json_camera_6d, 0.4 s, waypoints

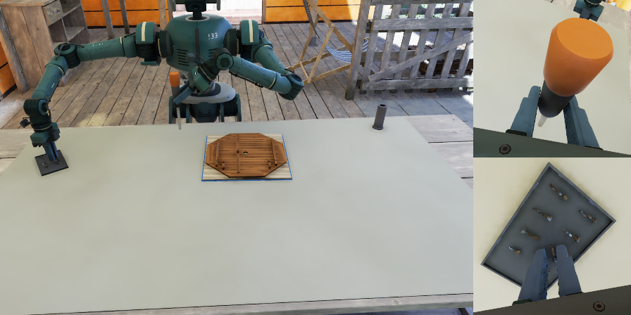R -712 -5 1411, 2 84 55, 9 -55 83, 12. L -207 -208 1268, -77 60 21, -21 -55 81, 29. Base. Camera 793, -1 -83 -55
{"right": {"position": [-0.712, -0.005, 1.411], "rotation": [-0.995, -0.032, 0.091, 0.094, -0.548, 0.832], "gripper": 0.012}, "left": {"position": [-0.207, -0.208, 1.268], "rotation": [-0.600, -0.582, -0.549, -0.211, -0.547, 0.810], "gripper": 0.029}, "base": [0.000, 0.000, 0.000]}

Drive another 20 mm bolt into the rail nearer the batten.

{"right": {"position": [-0.711, 0.006, 1.419], "rotation": [-0.995, -0.031, 0.092, 0.094, -0.546, 0.832], "gripper": 0.012}, "left": {"position": [-0.207, -0.209, 1.268], "rotation": [-0.598, -0.583, -0.549, -0.211, -0.547, 0.810], "gripper": 0.000}, "base": [0.000, 0.000, 0.000]}
